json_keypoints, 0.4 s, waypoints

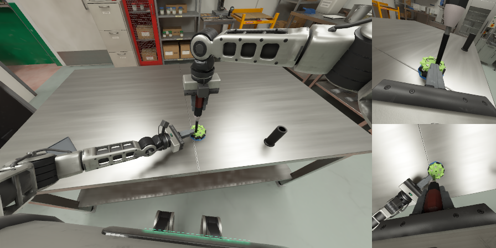R 471 -10 197, 0 0 -100, 20 -98 0, 30. L 463 12 45, 56 -80 -21, -82 -58 0, 0. Base. Head 5 50. Camera 117 7 516, 64 6 -77, 9 -100 0
{"right": {"points": [471.7, -9.7, 316.9, 466.4, 14.6, 196.9, 476.0, -34.0, 196.9]}, "left": {"points": [395.4, 108.2, 69.9, 454.9, 6.6, 44.9, 471.2, 18.1, 44.9]}, "base": [0.0, 0.0, 0.000], "head": [0.088, 0.874]}

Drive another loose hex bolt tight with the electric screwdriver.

{"right": {"points": [472.1, -9.8, 309.0, 467.8, 9.4, 189.1, 475.5, -28.9, 189.0]}, "left": {"points": [395.3, 108.3, 69.9, 454.7, 6.5, 45.0, 471.3, 18.2, 45.0]}}
